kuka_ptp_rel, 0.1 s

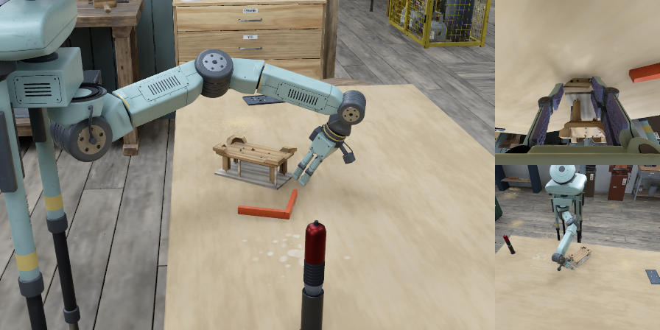R joints -35 106 123 57 69 101 25, 783 203 32, -40 30 -87, -61 -79 0, 48. Torso joints 586. Base. Camera 518 -1359 760, 6 91 -41, 100 -7 0

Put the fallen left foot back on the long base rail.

PTP_REL {A1 0.72, A2 -0.01, A3 0.03, A4 0.02, A5 1.21, A6 -0.61, A7 2.63}
GRIP(43.7)
